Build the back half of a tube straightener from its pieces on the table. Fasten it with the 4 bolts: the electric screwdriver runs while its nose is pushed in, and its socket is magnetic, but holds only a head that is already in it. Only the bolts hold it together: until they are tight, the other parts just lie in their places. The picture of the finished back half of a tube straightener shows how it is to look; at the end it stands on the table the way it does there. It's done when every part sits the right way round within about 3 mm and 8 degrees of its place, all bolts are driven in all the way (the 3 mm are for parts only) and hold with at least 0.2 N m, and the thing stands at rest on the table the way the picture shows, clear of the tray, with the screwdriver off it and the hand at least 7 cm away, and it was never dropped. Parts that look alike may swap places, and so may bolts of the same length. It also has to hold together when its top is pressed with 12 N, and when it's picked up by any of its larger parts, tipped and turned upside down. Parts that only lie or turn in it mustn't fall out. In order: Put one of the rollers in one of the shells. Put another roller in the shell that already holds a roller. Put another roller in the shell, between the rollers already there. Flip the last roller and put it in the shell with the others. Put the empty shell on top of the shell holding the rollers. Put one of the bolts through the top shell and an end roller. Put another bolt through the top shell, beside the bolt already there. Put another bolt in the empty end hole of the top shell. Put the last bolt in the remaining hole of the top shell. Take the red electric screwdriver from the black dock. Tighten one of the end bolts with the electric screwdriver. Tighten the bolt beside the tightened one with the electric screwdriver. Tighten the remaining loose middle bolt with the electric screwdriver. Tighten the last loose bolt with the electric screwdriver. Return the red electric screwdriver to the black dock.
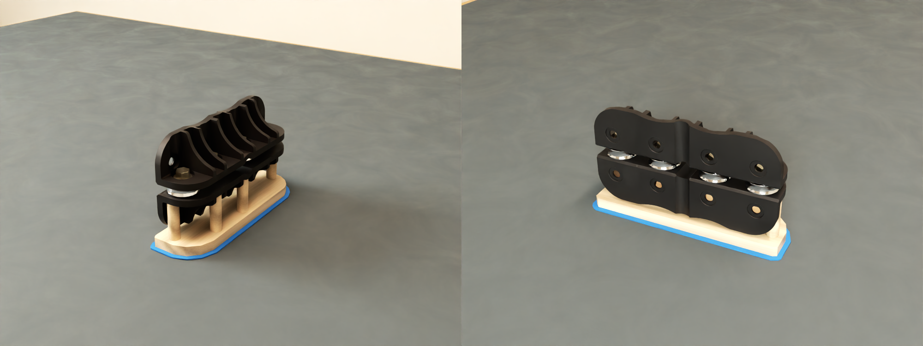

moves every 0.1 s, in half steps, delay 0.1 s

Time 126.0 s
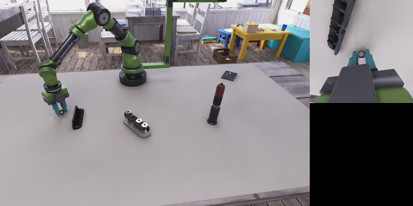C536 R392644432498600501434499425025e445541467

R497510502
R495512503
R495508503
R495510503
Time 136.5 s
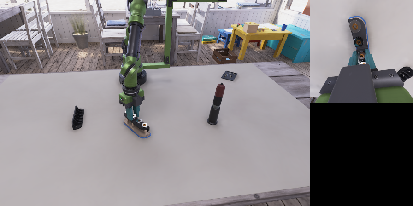C536 R480635415500600499426500433030e487530476

hold
hold
hold
hold
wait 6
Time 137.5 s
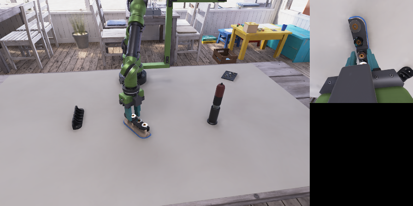C536 R480635415500600499426500433035e487530476

hold
hold
hold
hold
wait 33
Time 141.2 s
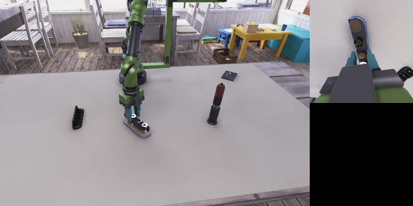C536 R480635415500600499426500433035e487530476

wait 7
R500492500
R497480500
R484472501500494500500
R466468504500484500500
R444470510500474500500
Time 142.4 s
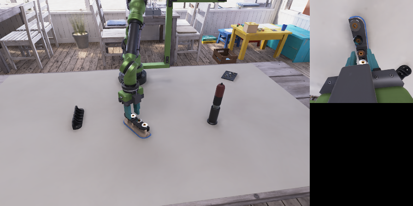C536 R479632415500600499427500431035e486529478

R427472514500466500500
R412478517500460500500
R403484521501456502500
R400490521501454502500
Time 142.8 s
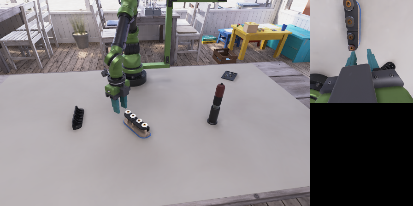C536 R464626417501600499445499416035e478526481

R399492519500452500500
R399500517500452500500
R399512517500452500500
R404524516501454502500
